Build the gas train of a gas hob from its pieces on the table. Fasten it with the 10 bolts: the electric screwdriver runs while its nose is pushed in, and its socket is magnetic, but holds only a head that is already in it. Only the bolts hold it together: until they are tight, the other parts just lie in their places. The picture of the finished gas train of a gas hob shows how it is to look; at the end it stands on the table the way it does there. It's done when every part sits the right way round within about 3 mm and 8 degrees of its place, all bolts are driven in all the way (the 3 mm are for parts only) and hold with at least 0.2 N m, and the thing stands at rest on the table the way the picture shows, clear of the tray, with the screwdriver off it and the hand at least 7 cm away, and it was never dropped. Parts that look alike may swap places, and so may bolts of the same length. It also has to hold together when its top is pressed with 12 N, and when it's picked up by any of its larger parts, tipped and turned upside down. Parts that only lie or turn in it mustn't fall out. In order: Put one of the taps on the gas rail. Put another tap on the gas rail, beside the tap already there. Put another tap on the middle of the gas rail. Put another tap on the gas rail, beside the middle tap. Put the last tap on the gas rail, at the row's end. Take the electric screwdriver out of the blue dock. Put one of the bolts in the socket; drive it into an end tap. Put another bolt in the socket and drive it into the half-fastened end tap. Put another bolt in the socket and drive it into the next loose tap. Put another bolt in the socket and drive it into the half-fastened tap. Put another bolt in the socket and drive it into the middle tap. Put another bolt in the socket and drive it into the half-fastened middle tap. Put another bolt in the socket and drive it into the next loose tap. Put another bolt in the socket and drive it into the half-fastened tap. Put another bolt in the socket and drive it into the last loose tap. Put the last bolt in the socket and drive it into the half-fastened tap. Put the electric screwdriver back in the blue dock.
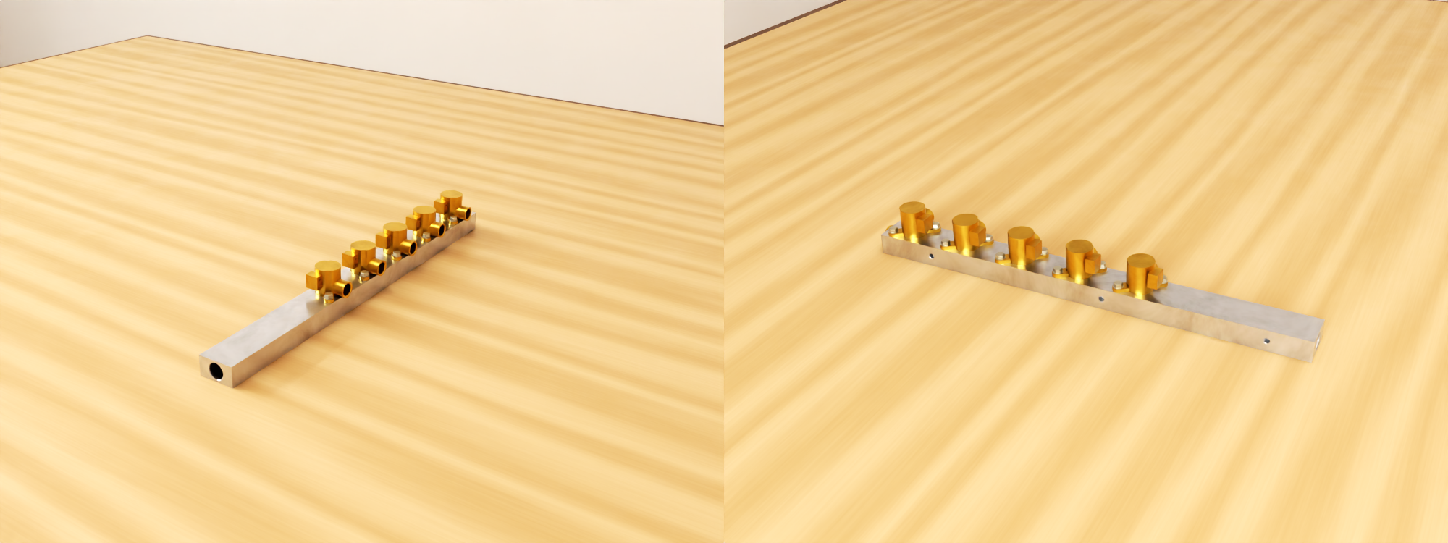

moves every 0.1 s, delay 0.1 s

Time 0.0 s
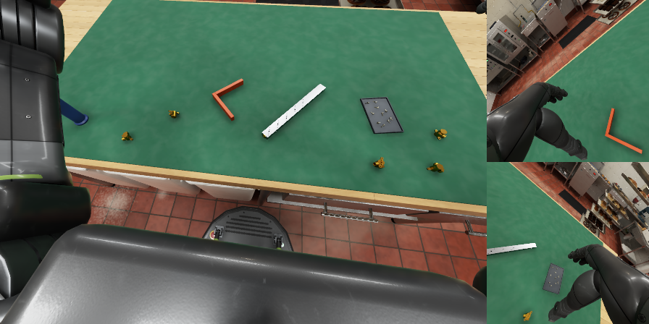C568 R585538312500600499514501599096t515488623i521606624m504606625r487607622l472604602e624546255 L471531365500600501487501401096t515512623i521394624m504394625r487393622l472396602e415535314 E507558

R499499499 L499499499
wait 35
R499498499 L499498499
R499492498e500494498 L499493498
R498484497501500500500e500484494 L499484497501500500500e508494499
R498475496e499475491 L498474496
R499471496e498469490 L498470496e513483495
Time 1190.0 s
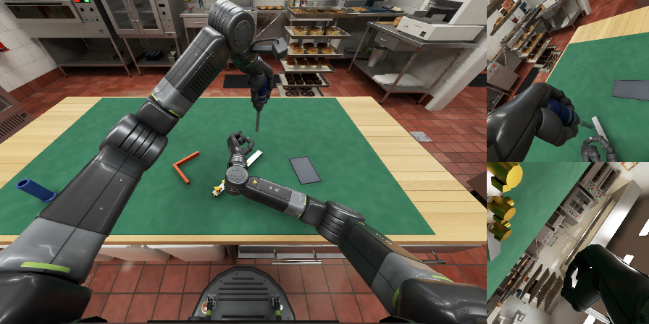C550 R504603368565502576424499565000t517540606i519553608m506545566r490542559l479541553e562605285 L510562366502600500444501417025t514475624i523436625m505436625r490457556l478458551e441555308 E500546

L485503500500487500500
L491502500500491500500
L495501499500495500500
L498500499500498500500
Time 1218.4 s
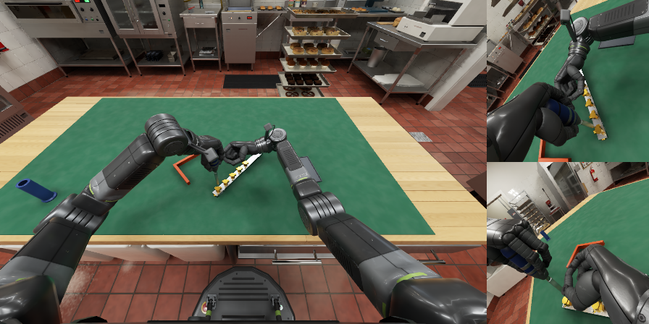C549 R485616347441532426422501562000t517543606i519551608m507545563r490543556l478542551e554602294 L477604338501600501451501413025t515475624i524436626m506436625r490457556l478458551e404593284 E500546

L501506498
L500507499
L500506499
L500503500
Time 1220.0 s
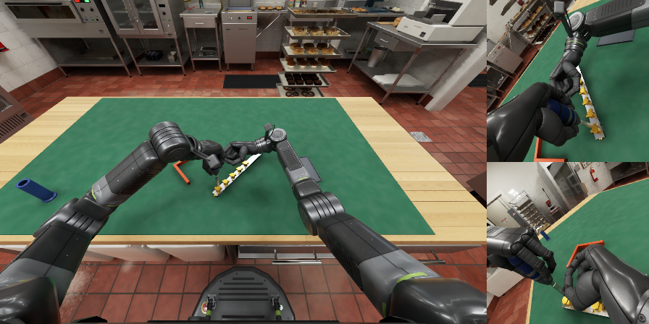C549 R485616347441532426422501562000t517543606i519551608m507545563r490543556l478542551e554602294 L477608337500600501451501413025t515476624i524436626m506436625r490457556l478458551e403595282 E500546

hold
hold
hold
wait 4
Le507509498
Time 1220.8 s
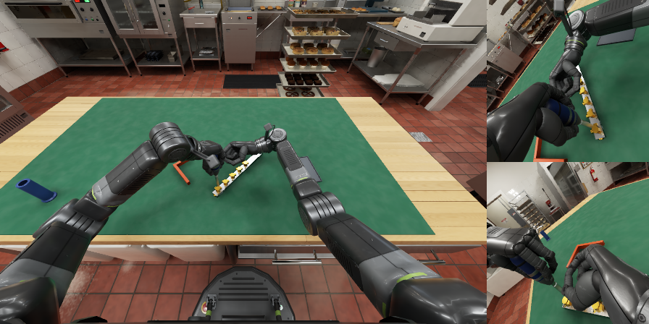C549 R485616347441532426422501562000t517543606i519551608m507545563r490543556l478542551e554602294 L477609338501600501451501413025t515476624i524436626m506436625r490457556l478458551e403595282 E500546

hold
hold
L500498499
hold
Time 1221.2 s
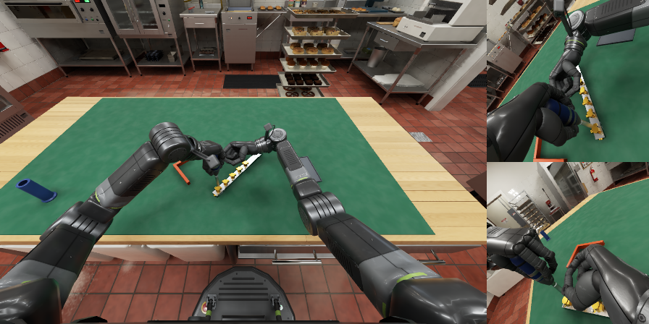C549 R485616347441532426422501562000t517543606i519551608m507545563r490543556l478542551e554602294 L477609337501600501451501413025t515476624i524436626m506436625r490457556l478458551e405598281 E500546

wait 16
Rt503516491i503485490
Rt502508499i500494503m500499501
Rt500488515i496518517m500500502r500499502l500500501
Rt498461519i495545517m500499507r500497503l500500503
Rt498449513i497548510m500499509r500499505l501497504
Rt499461503i500532500m500499508r500499504l501497505
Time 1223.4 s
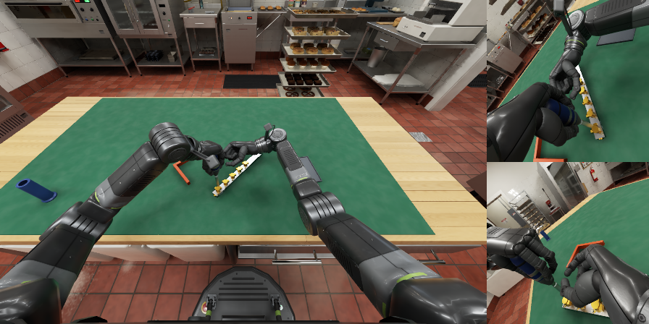C549 R485616347441532426422501562012t517531621i515570625m507545566r490541558l478541552e554602294 L477609337501600501451501413025t515476624i524436626m506436625r490457556l478458551e405598281 E500546

Rt499479497i501515497l501498505
Rt500491498r500500502
Rr500500502l500501503
Rr500500502l500500501
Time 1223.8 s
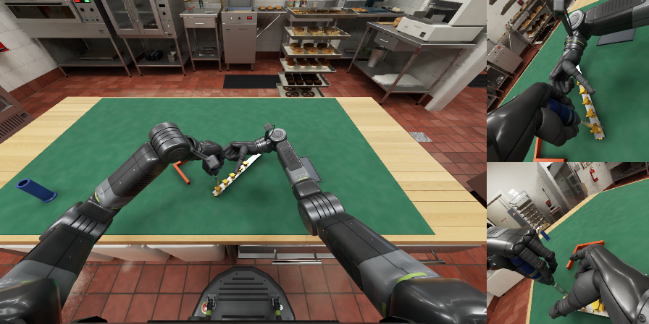C549 R485616347441532426422501562069t515490624i515604624m507544574r490540562l479539558e554602294 L477609337501600501451501413025t515476624i524436626m506436625r490457556l478458551e405598281 E500546

Rr500500502l500500501
Rr500500502
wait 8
Rt499508501i500496501
R500499498t499514501i500491501
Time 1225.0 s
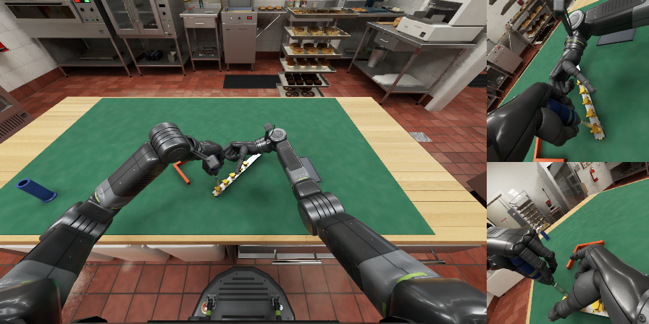C549 R485616347441532426422501562071t516488623i515605624m507544574r490540566l479539560e554602294 L477609337501600501451501413025t515476624i524436626m506436625r490457556l478458551e405598281 E500546

R499499497t500515501i500488501
R498499496t500512500i500490500
R498499495t500512500i500490500
R498500495t500514500i500489500
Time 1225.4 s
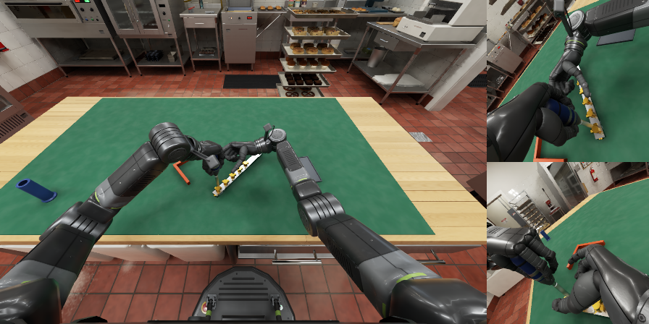C549 R485616347441532426422501563049t515504624i515592626m507544574r490540566l479539560e554603293 L477609337501600501451501413025t515476624i524436626m506436625r490457556l478458551e405598281 E500546

R497500494t500512500i500489500
R497500494t500504500i500489500
R496500493t500502500i500495500
R496500493t500501500i500495500
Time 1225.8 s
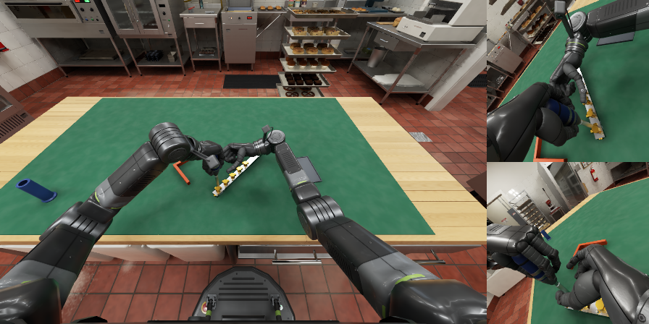C549 R483616344441532426422501563028t515517624i515577626m507544574r490540566l479539560e554605291 L477609337501600501451501413025t515476624i524436626m506436625r490457556l478458551e405598281 E500546

R494499491t500502500
R493499489t500504499i500493499
R492498488t501515497i502484496m500500498r500500498l500501498
R492497489t500501500i500501500m500500501r500500501l501500500
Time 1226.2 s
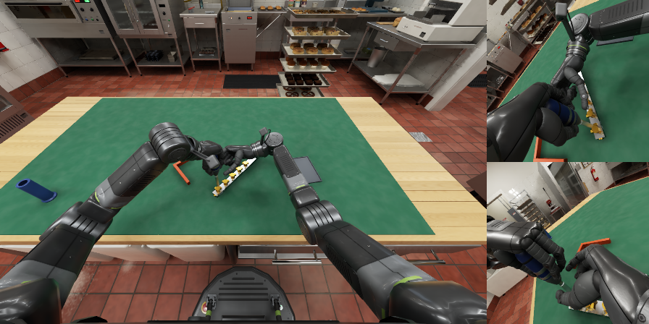C549 R480617341441532426422501562022t515520624i515571625m507544574r490540566l479539559e553608288 L477609337501600501451501413025t515476624i524436626m506436625r490457556l478458551e405598281 E500546

R493497490r500500501
R495498492l500500501
R497498495
hold
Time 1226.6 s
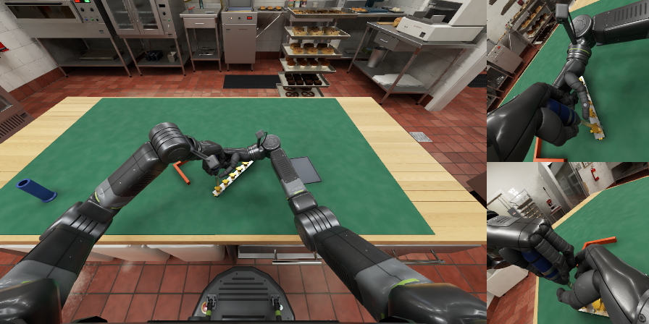C549 R478616338441532426422501563023t515521624i515574625m507544574r490540566l479539559e552610286 L477609337501600501451501413025t515476624i524436626m506436625r490457556l478458551e405598281 E500546

Rt500505500i500496500
Rt500506500i500495500
Ri500495500
Rt500504500i500495500
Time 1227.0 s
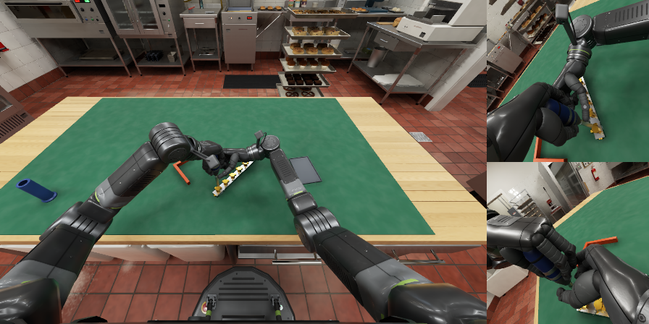C549 R477616338441532426422501563017t515525624i515570626m507544574r490540566l479539560e552610286 L477609338501600501451501413025t515476624i524436626m506436625r490457556l478458551e405598281 E500546

Rt500504500i500495500
Ri500495500
Rt500504500i500494500
Rt500499500i500495500
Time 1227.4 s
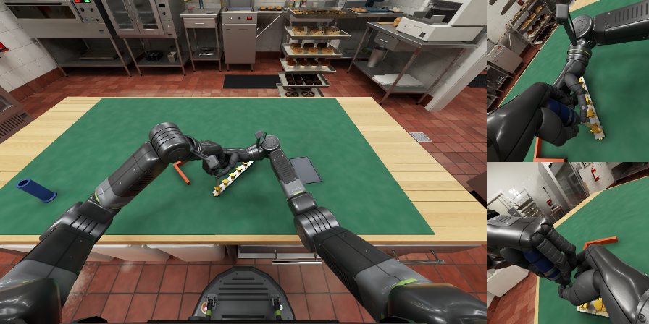C549 R477616338441532426422501562011t515528624i515565626m507544574r490540566l479539560e552610286 L477609338501600501451501413025t515476624i524436626m506436625r490457556l478458551e405598281 E500546

Ri500494500
Rt501509498i502490497m500500499r500500499
R501499498t502523493i504479491m500500497r500500497l500500497
Rt504534486i506469484l501500497
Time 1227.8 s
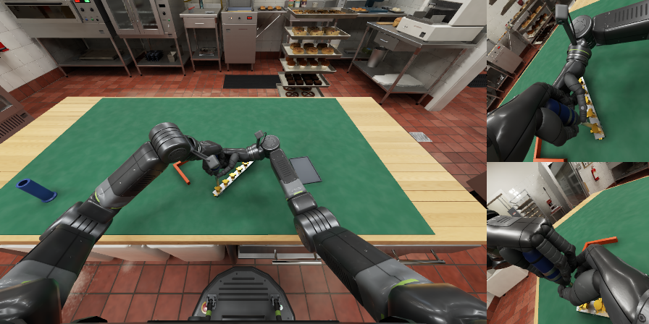C549 R477616337441532426422501563008t515530624i516561625m507544573r490540565l479539559e552610286 L477609337501600501451501413025t515476624i524436626m506436625r490457556l478458551e405598281 E500546

Rm500500497r500500497
Rt504532486i506469484m500500497r500500497l501501498
Rm500500497l500500498
Rm500500497r500500497l500500498
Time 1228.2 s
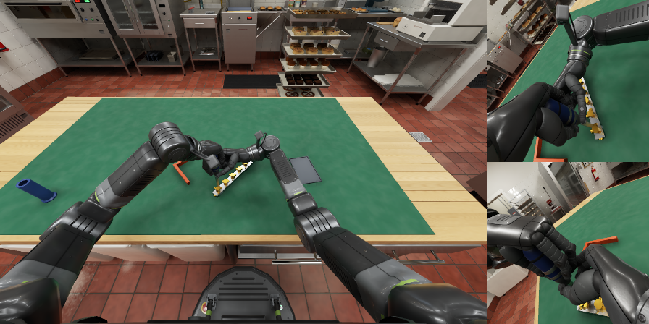C549 R477616337441532426422501563006t515532624i516560625m507544570r490540561l479540555e552610286 L477609338501600501451501413025t515475624i524436626m506436625r490457556l478458551e405597282 E500546

Rm500500497r500500497l500500498 L501499499
Rm500500497l500501498
Rm500500497r500501497l500501498
Rm500500497l500501498e491502498
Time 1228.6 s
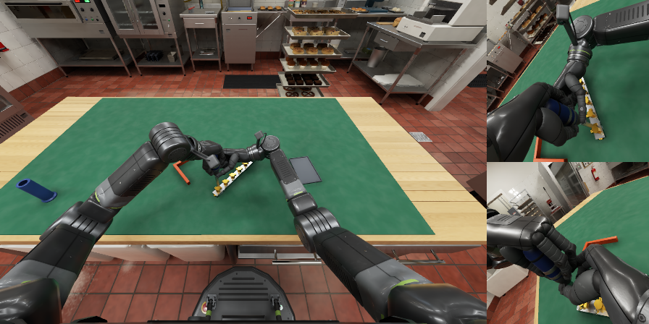C549 R477616337441532426422501563006t515532624i516560625m507544566r490541558l479540553e552610286 L477609338501600501451501413025t515476624i524436626m506436625r490457556l478458551e405598282 E500546

Rm500500497
Rm500501498r499501499l500501499
R501497500500500500500
R501498499r499501499
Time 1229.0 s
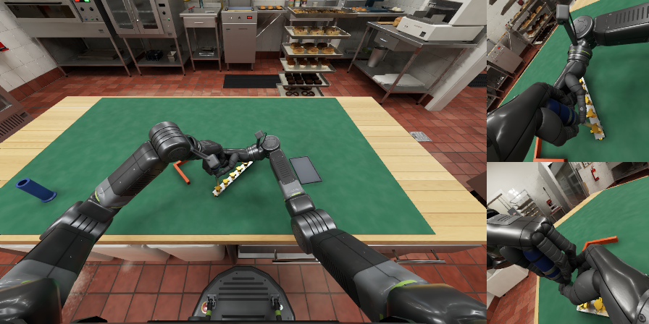C549 R477616337441532426422501563006t515532624i516560625m507545563r490542556l478542551e550611285 L477609337501600501451501413025t515476624i524436626m506436625r490457556l478458551e405597282 E500546

Rr500501499
hold
hold
Rr500501500
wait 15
R501499499 L500502499
R501500499 L500505499
R501501499e506498502 L501508499
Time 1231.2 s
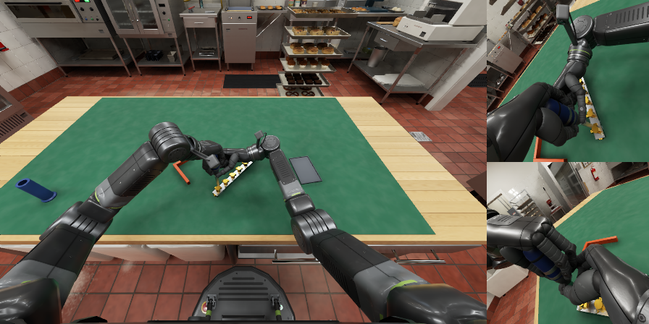C549 R477616337441532426422501563006t515532624i515561625m507545563r490543556l478542551e550611285 L477609337501600501451501413025t515476624i524436626m506436625r490457556l478458551e405598281 E500546

R501501499 L501510499
R502501500 L501510499t503467488
L500510499t503466488
Re505500501 Lt503466487
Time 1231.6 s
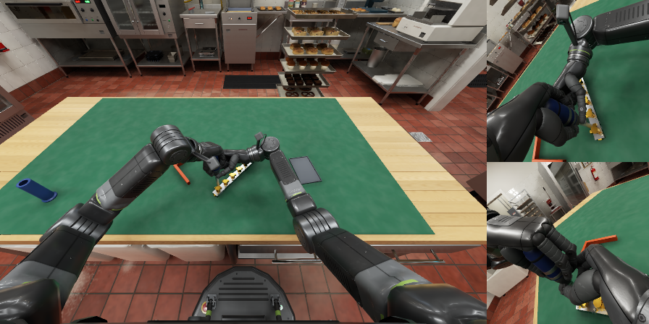C549 R477617338441532426422501563006t515532624i515561625m507545563r490543556l478542551e551611286 L477611338501600501451502413025t515476624i524436625m506436625r490457556l478458551e405598281 E500546

Li498517494
R501499500 Lt503465487
L500509499
Lm500515493
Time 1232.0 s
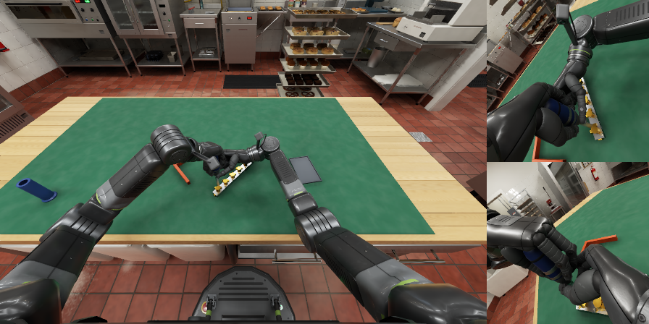C549 R477617338441532426422501563006t515532624i515561625m507545563r490543556l478542551e552610287 L477611338501600501451501413025t515476624i525437625m506436625r490457556l478458551e405598281 E500546

hold
Re505499501 L500510499i496517494
R501499500
hold
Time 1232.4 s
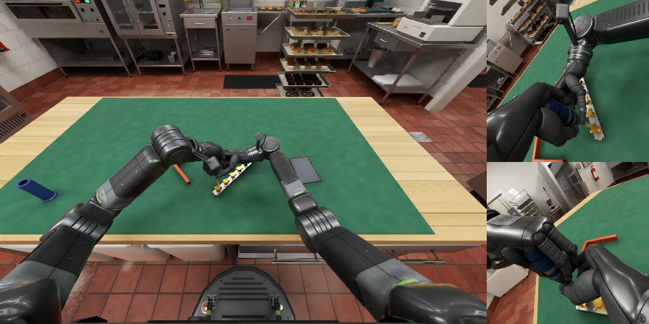C549 R477617337441532426422501563006t514532624i515561625m507545563r490543556l478542551e553610287 L477611338501600501451501413025t515476624i525437625m507436625r490457556l478458551e405598281 E500546

hold
hold
hold
R501499500
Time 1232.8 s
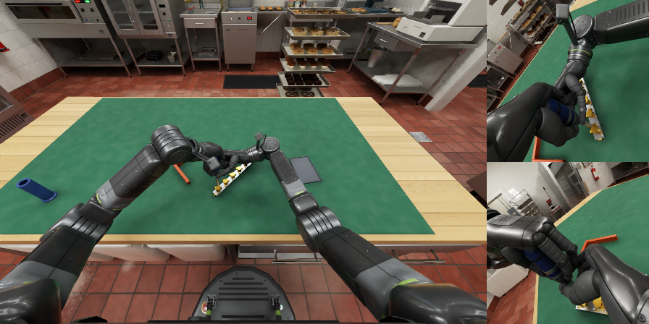C549 R477618337441532426422501563005t514532623i515561625m507545563r490543556l478542551e554610287 L477611338501600501451501413025t515476624i524437625m507436625r490457556l478458551e405598281 E500546

L500510499
hold
hold
hold
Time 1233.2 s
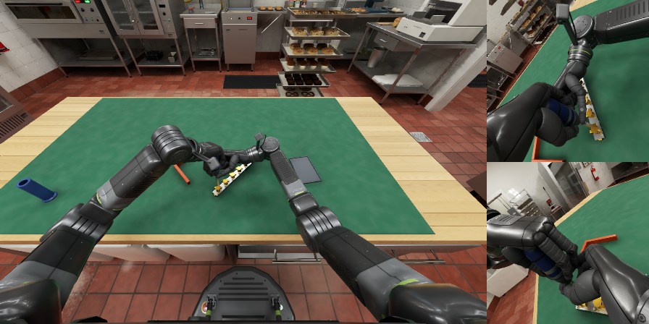C549 R477618337441532426422501563005t514533623i515561625m507545563r490543556l478542551e554610287 L477611338501600501451501413025t515476624i524437625m507436624r490457556l478458551e405599281 E500546

Rt506530487 L500510498
R501499500
hold
R501499501
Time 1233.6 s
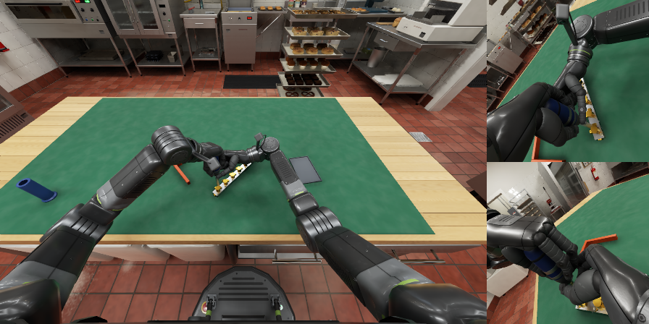C549 R477618337441532426422501563005t515532623i516561625m507545563r490543556l478542551e554610287 L477611338501600501451501413025t515476624i524437625m507436624r490457556l478458551e405599281 E500546

hold
L500510499
hold
L500510499t503465487
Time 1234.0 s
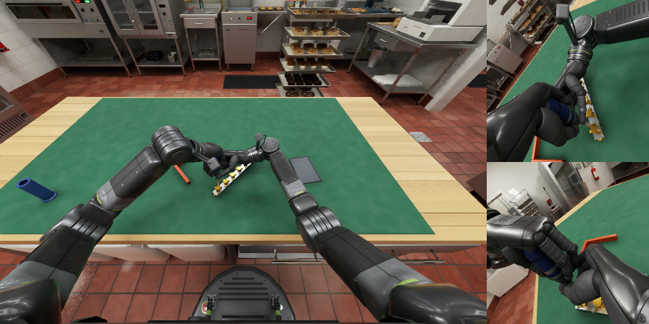C549 R477618337441532426422501562005t514532623i516560625m507545563r490543556l478542551e553610287 L477611338501600501451501413025t518476624i524436625m507437624r490457556l478458551e405599281 E500546

hold
L501510498499501501500
Ri506470485
hold
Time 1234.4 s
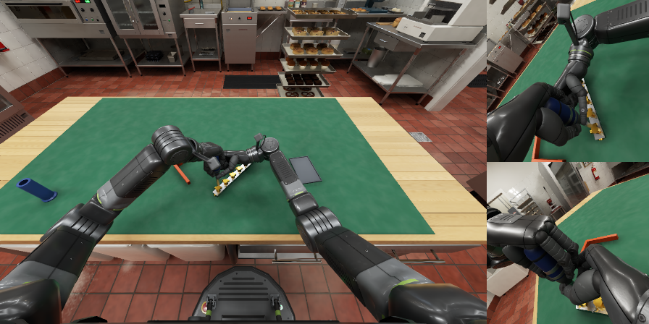C549 R477618337441532426422501562004t514533623i516559625m507545563r490543556l478542551e553610287 L477611339500600501451501413025t520476624i524436626m507438624r490457556l478458551e405599281 E500546

hold
hold
hold
hold
hold
Rt507530486
hold
hold
Rt507530487
hold
hold
hold
Ri506471485
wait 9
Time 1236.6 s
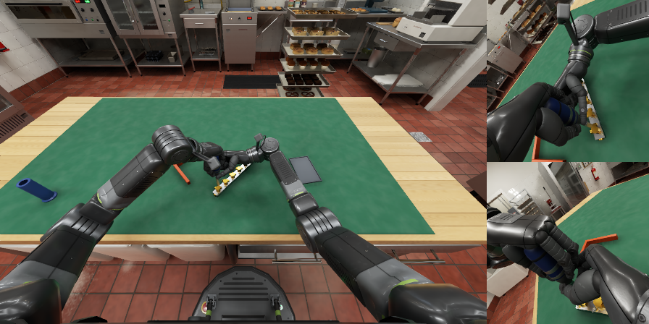C549 R477618337441532426422501563004t514533623i516559625m507545563r490543556l478542551e553611287 L477611339500600501451501413025t520476624i524436626m507438624r490457556l478458551e405598281 E500546

Rt508530487
L500507498
R502496501 L500499497
R502495501 L500495497
Lm499514494
Ri506471486 L501499498
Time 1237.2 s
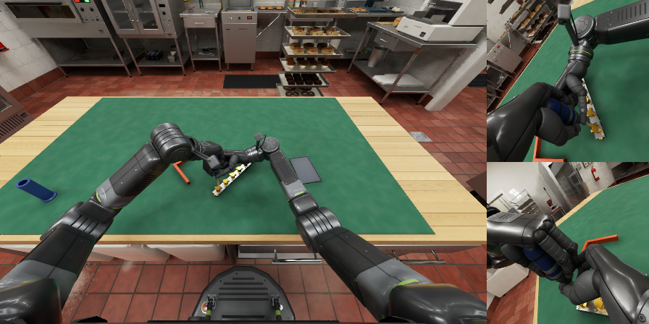C549 R477617337441531426422501562004t516533623i516559625m507545563r490543556l478542551e554611286 L477610338500600500451500413025t519476624i524435626m507437625r490457556l478458551e405598282 E500546

hold
Rt504518494i503483493 Li497519493
Rt500502500i500498500 Lt501466487
Rt500499500i500501500
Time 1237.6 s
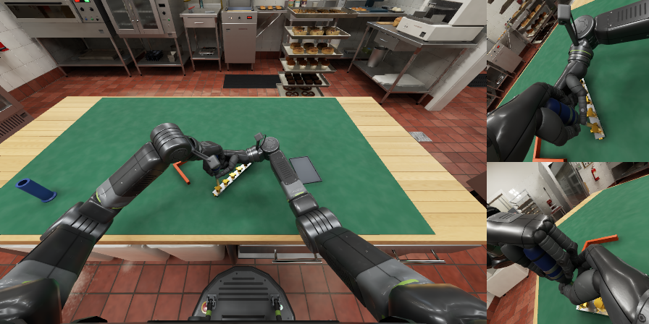C549 R477617337441531426422500563006t515532624i516560625m507545563r490543556l478542551e554611286 L477610338500600500451500413025t519476624i524435626m506437625r490457556l478458551e405598281 E500546

Rt501499500i500501500
Rt501499499i500501499 Lm499515493
Rt501499499i500501499
Rt501493500i500508500m500500502r500499502l500499501
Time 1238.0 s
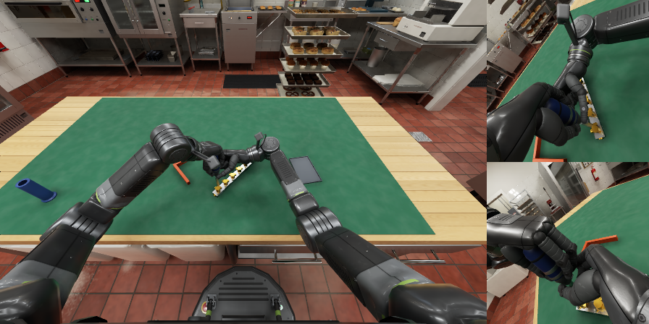C549 R477617337441531426422501563010t515529624i515562625m507545563r490543556l478542551e554610286 L477610338500600500451500413025t519476624i524436626m506437625r490457556l478458551e405598281 E500546

Rt500490500i500513500m500500504r500500504l500499503
R501499499i500510501m500499505r500499504l500499503
Rt500496500i500504500m499500506r500497505l501498506
Rm499500506r500497504
